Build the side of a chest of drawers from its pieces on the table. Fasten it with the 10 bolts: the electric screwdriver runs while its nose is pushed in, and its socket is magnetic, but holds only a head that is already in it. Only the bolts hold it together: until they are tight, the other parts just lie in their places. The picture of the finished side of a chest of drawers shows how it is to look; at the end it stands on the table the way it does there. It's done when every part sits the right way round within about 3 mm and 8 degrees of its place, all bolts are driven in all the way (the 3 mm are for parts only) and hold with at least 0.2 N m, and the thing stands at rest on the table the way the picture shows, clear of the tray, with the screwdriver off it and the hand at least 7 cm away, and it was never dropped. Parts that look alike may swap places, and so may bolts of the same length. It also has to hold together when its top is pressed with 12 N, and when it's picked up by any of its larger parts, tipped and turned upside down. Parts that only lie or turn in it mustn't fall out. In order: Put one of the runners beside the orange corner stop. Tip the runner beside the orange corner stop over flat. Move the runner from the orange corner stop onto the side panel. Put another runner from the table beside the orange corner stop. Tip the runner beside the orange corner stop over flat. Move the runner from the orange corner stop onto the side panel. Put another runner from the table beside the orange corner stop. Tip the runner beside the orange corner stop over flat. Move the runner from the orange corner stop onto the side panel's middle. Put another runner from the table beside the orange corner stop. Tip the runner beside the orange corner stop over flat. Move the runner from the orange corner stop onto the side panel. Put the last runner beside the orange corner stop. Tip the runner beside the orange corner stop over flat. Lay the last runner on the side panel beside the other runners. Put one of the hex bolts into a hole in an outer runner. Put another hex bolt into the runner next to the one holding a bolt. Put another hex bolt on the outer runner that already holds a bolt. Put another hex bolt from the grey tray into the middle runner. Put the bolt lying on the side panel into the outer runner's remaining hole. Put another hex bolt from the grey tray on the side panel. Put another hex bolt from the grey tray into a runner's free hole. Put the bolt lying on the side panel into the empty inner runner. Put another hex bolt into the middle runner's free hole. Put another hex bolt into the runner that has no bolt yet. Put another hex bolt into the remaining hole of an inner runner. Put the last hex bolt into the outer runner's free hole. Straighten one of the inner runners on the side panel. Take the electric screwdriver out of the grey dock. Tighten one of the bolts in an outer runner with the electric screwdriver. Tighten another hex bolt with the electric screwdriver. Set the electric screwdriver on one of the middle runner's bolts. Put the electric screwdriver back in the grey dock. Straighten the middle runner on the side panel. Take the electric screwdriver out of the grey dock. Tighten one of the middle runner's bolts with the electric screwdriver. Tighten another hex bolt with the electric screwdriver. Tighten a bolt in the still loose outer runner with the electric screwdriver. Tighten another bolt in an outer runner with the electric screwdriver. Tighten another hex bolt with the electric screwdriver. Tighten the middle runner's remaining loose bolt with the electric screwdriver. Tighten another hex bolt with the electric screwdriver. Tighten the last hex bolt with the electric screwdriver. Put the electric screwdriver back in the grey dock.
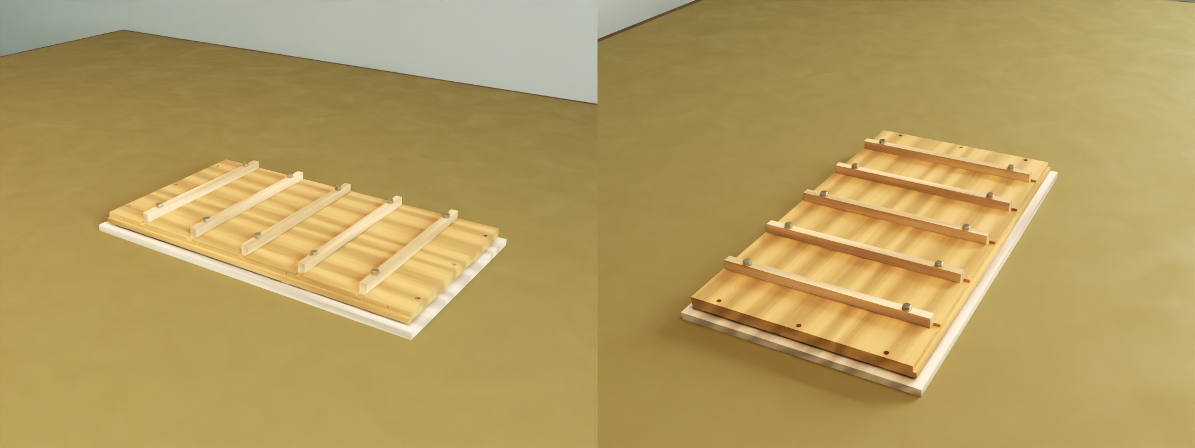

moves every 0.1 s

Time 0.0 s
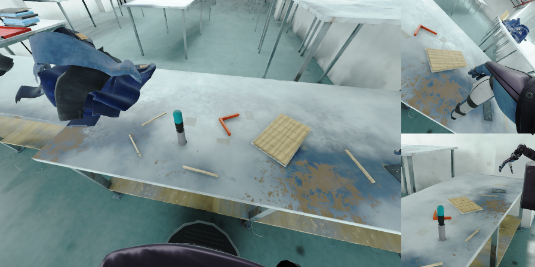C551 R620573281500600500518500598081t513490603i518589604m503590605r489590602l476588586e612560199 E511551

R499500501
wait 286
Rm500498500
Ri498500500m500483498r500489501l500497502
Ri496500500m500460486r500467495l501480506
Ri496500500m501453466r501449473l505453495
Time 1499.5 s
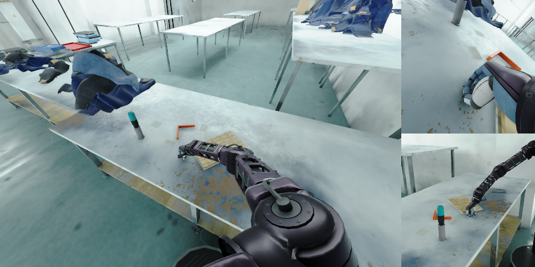C545 R471676374480597489453501588000t515532590i516544591m505536562r492534555l482533549e534602317 E466544

Rm500500497r500500498
Rm500500497r500500498l500500498
hold
Rm500500498r500501498l500501498e501508494
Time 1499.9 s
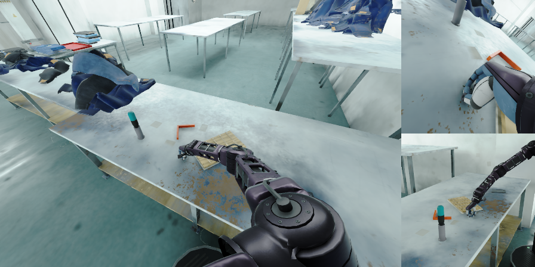C545 R471676374480597489453501588000t515532590i516544591m505536559r492534552l482533547e534602317 E466544

R500499499
R500496498
R500492499l501500500
R500487499
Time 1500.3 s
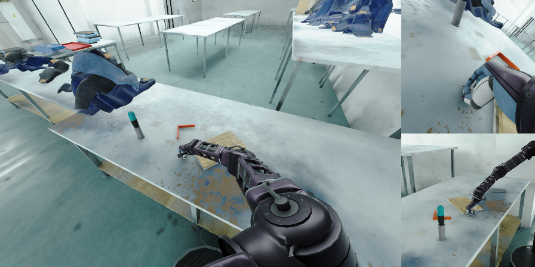C545 R471674374481597489453501588000t515533590i516544591m505536558r492535551l482534546e536604316 E466544

R500483499m500500501r500500501
R500478499l500500501
R500475499
R499474498
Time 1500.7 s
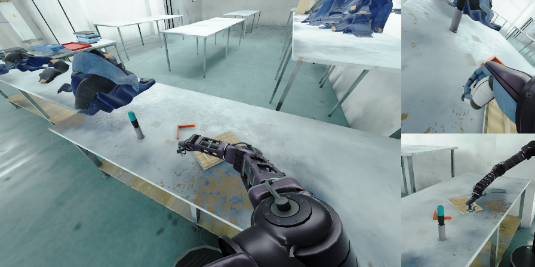C545 R471665374481597489453501588000t515533590i516544591m505536558r492535552l482534547e540601317 E466544

R499477498
R500481499
R500487499
hold
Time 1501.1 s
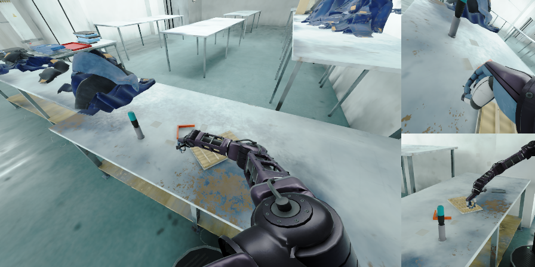C545 R471658374481597489453501588000t515533590i516544591m505536558r492535552l482534547e544599319 E466544

R499498499
hold
hold
hold
R500499499
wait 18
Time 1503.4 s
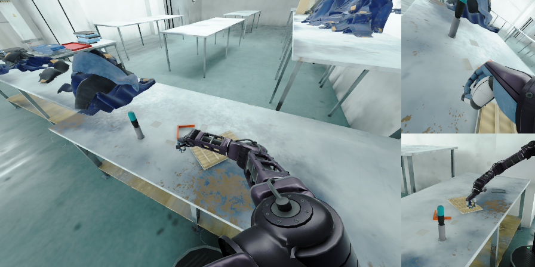C545 R471658374481597489453501588000t515533590i516544591m505536558r492535552l482534547e544598319 E466544

R501499500502500498500t500501500
R503499502504499495500i500499500m500500501r500500501l500499501
R505499504507497491500
R506498505508496489500
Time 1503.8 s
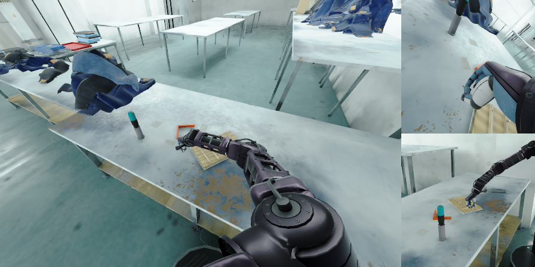C545 R473658375487599494451499587000t515533590i516544592m505536559r492535553l482533548e543598319 E466544

R508498506510496487500
R510498507511496486500m500500501
R511499507511496485500
R512499506511496485500
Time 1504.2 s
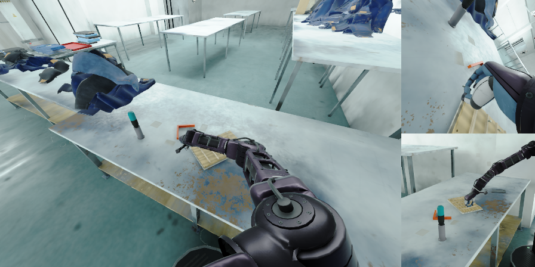C545 R478658379507599508446497584000t515533590i516544592m505536560r492535553l482533548e542597320 E466544

R511499506511495485500r500499501
R510499507511495485500e497496503
R510499508511496485500
R510499508511496485500l500500501
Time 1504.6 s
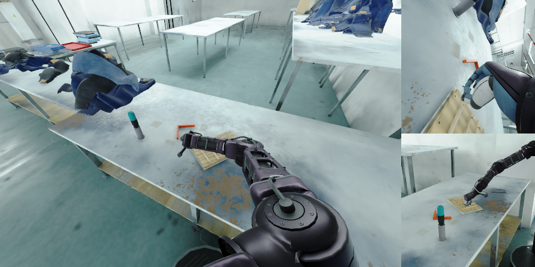C545 R483657383529592527439496579000t515533590i516544592m505536560r492534554l482533548e541596320 E466544

R510499508511495485500
R511499508511495485500
R511500507511496485500
R510500506511496485500
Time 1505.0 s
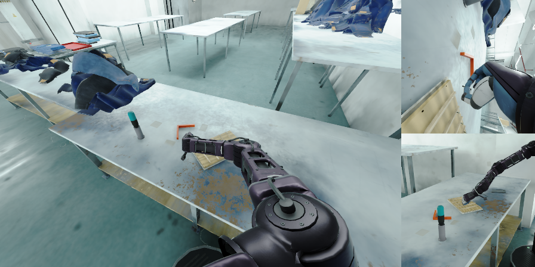C545 R488657387544580541434498575000t515533590i516543592m505536560r492534554l482533549e540597320 E466544

R510500506511496485500
R511500506511496485500
R511500507511495485500
R510500507510495486500
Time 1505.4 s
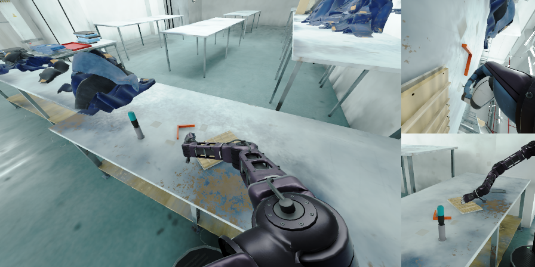C545 R493657391557559557428502570000t515533590i516543592m505536560r492534554l482533549e538598320 E466544

R509502506509496487500
R508504504508497489500
R506505504506498492500
R505505502504498494500
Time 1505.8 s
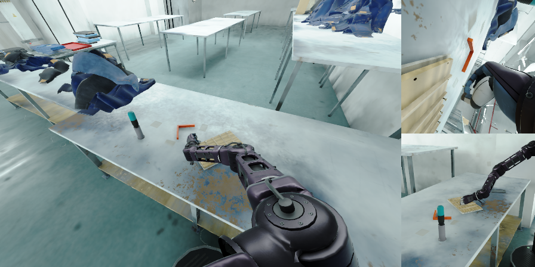C545 R496658393561546564426505567000t515533590i516543592m505536560r492534554l482533549e536600318 E466544

R502503501503499497500
R501501499
R500500499
hold
hold
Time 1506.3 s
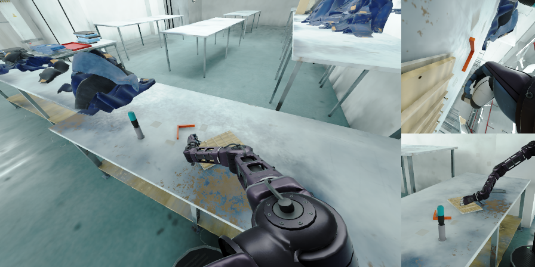C545 R497659394562543566426505567000t515533590i516543592m505536560r492534554l482533549e535601318 E466544

hold
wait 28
R500503498500500499500
R500507497501500499500
R499511498502500499500
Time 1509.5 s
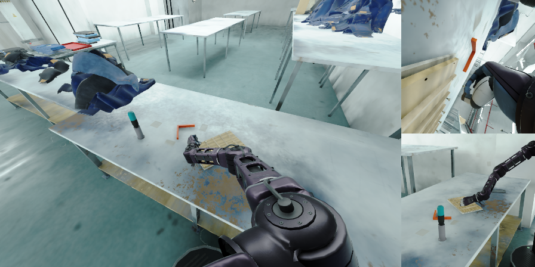C545 R497661394563542566426505567000t515533590i516543592m505536560r492534554l482533549e534602317 E466544

R498512498502500499500
R498511498502500498500
R498508498
R499506498
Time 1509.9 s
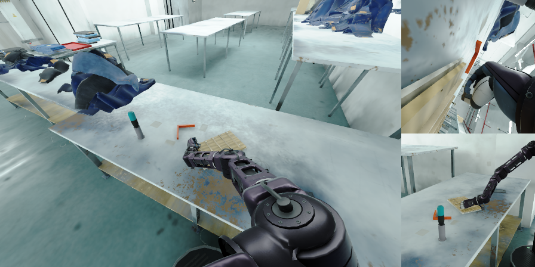C545 R497665393563539567426505567000t515533590i516543592m505536560r492534554l482533549e529605315 E466544

R500504498
hold
hold
R499499499
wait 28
R500499500
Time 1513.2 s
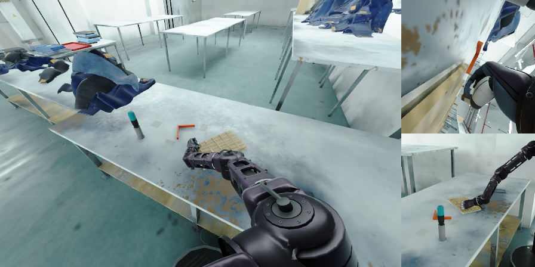C545 R497666393563539567426505567000t515533590i516543592m505536560r492534554l482533549e528605315 E466544

hold
R499498500
hold
hold
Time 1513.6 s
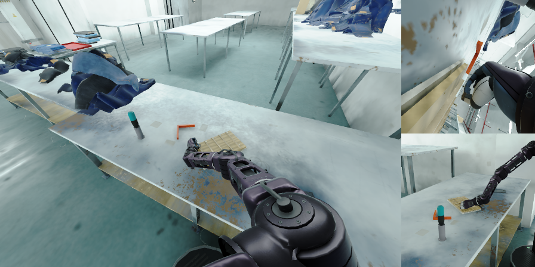C545 R497666394563539567426505567000t515533590i516543592m505536560r492534554l482533549e528605315 E466544

hold
hold
hold
hold
hold
hold
hold
hold
hold
hold
hold
hold
hold
R500499500
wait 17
R500499498
hold
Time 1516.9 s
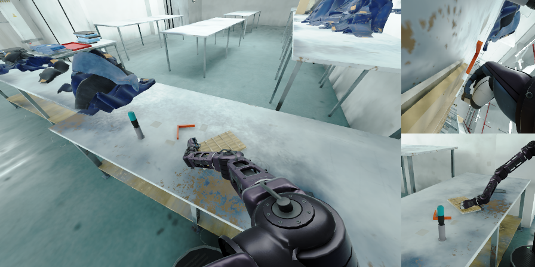C545 R497666394563539567426505567000t515533590i516543592m505536560r492534554l482533549e528605315 E466544

hold
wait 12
R500500499
R501501498
R501502498
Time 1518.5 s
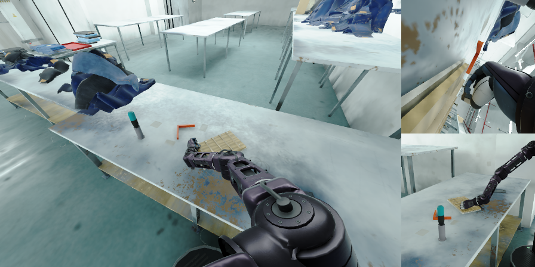C545 R497666393563539567426505567000t515533590i516543592m505536560r492534554l482533549e528605315 E466544

hold
hold
hold
hold
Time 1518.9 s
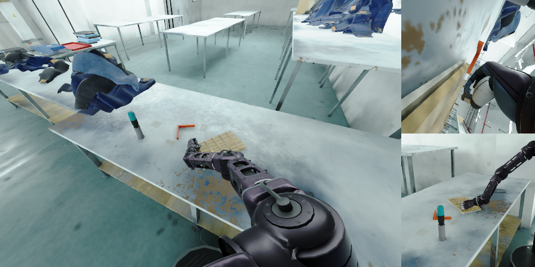C545 R497667393563539567426505567000t515533590i516543592m505536560r492534554l482533549e528606315 E466544

hold
hold
hold
hold
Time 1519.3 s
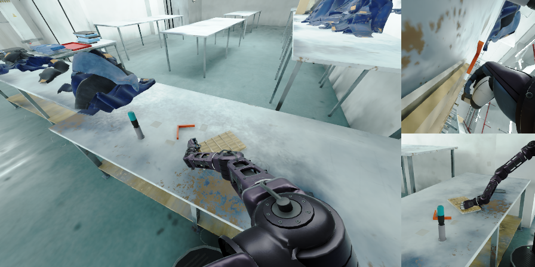C545 R497667393563539567426505567000t515533590i516543592m505536560r492533554l482533549e528606315 E466544

hold
hold
hold
hold
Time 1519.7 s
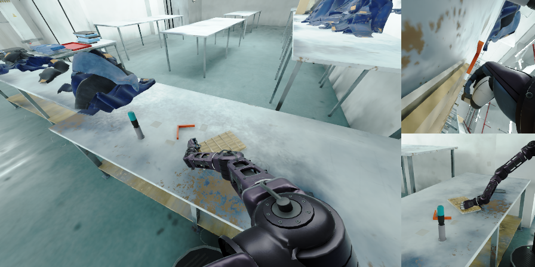C545 R497667393563539567426505567000t515533590i516543592m505536560r492533554l482533549e528606315 E466544

hold
hold
hold
hold
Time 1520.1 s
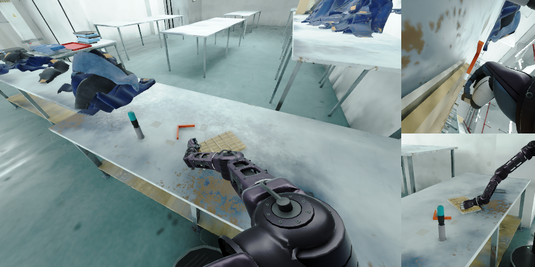C545 R497667393563539567426505567000t515533590i516543592m505536560r492533554l482533549e528606315 E466544

hold
hold
hold
hold
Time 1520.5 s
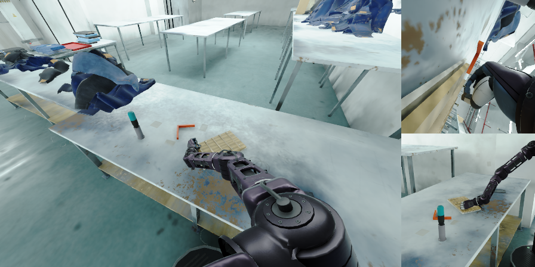C545 R497667393563539567426505567000t515533590i516543592m505536560r492533554l482533549e528606315 E466544

hold
hold
hold
hold
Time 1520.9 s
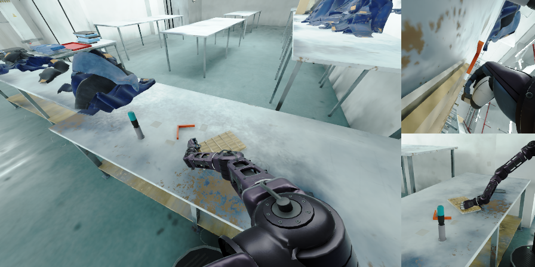C545 R497667393563539567426505567000t515533590i516543592m505536560r492533554l482533549e528606315 E466544

hold
hold
Rt500499500i500501499m500500501
Rt500496500i500505500r500500501
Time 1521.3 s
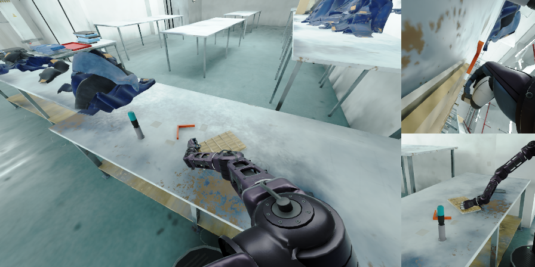C545 R497667393563539567426505567000t515532590i516544591m505536561r492534554l482533549e528606315 E466544

Rt500494500i499509500m500500502l500500501
Rt500494500r500500501
hold
hold
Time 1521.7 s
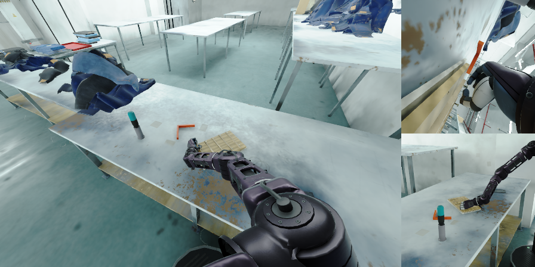C545 R497667393563539567426505567005t515526590i515552592m505536562r492533555l482533550e528606315 E466544

hold
hold
R499498498
R499497498
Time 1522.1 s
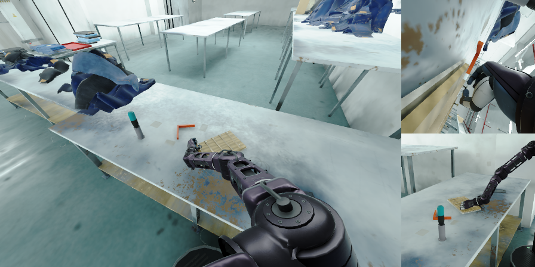C545 R497666393563539567426505567006t515526590i515552592m505536562r492533555l482533550e528606315 E466544

R498496498
R497496497
R496495495e502496503
R495494494
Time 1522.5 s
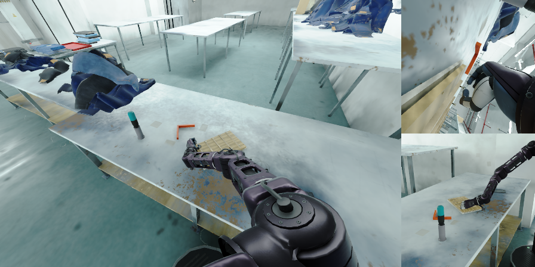C545 R496665392563539567426505567006t515526590i515552592m505536562r492533555l482533550e529605315 E466544

R495491495
R496488496
R498485497
R499485497
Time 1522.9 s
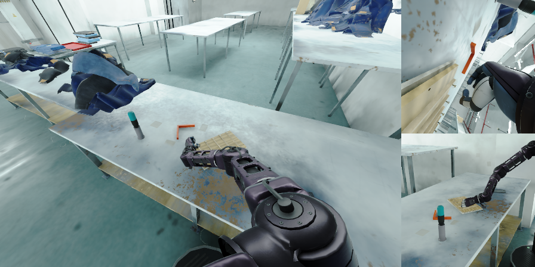C545 R494660391563539567426505567006t515526590i515552592m505536562r492533555l482533550e532603317 E466544

R500490498
hold
hold
R499499499
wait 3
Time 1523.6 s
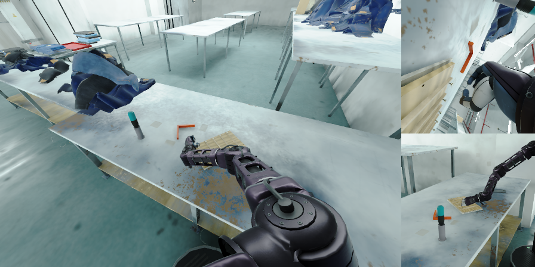C545 R494659391563539567426505567006t515526590i515552592m505536562r492533555l482533550e533602317 E466544

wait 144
B499499499
B492495492
B480487480
B467479467
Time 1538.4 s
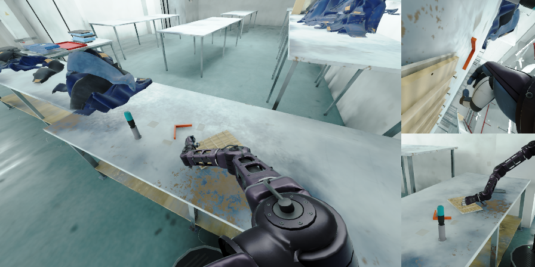C545 R495659390563539567426506567006t515526590i515552592m505536562r492533555l482533550e538602316 E466544

B459474460
B458473458
B464476463
B475484474
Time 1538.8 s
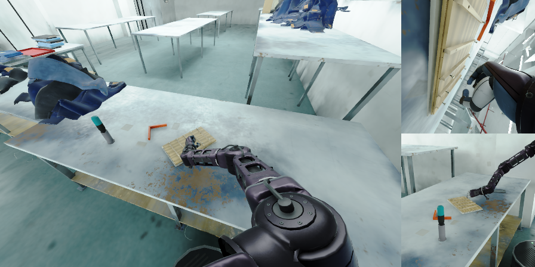C545 R494658391563539567426505567006t515526590i515552592m505536562r492533555l482533550e535602317 E466544

B488492488
B492493491
B485485482
B474475469
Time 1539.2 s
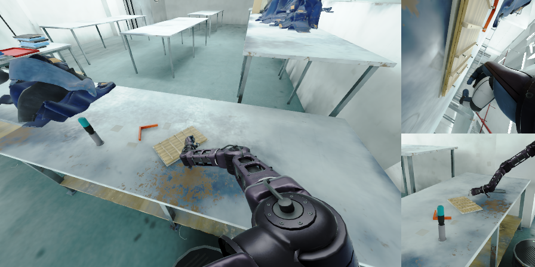C545 R495659390563539567426506567006t515526590i515552592m505536562r492533555l482533550e536602317 E466544

B466467459
B463465457
B467469462
B477477472
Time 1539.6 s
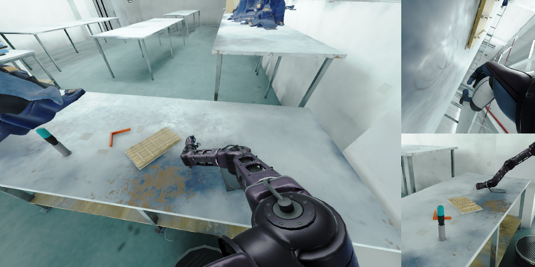C545 R493659391563540567426505567006t515526590i515552592m505536562r492533555l482533550e531602317 E466544

B488488485
B494493491
B489485483
B480473470
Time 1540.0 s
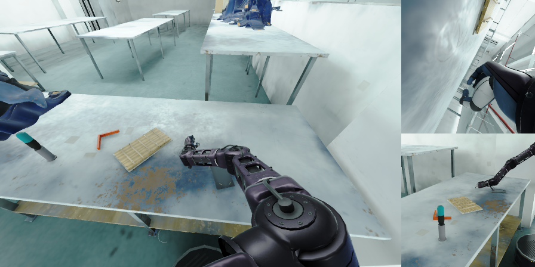C545 R495659390563539567426506567006t515526590i515552592m505536562r492533555l482533550e536602317 E466544

B472464460
B469460456
B472463460
B479473469
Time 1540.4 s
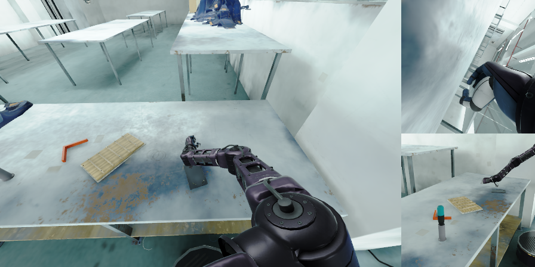C545 R494659391563540567426505567006t515526590i515552592m505536562r492533555l482533550e531602317 E466544

B489486483
hold
hold
hold
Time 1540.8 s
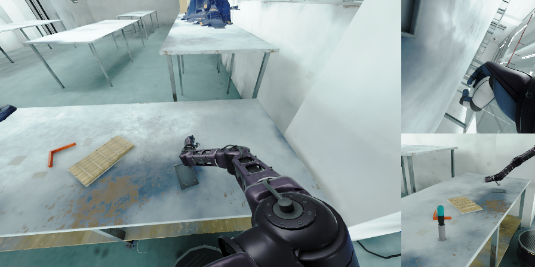C545 R494658390563539567426505567006t515526590i515552592m505536562r492533555l482533550e533602317 E466544

hold
hold
hold
hold
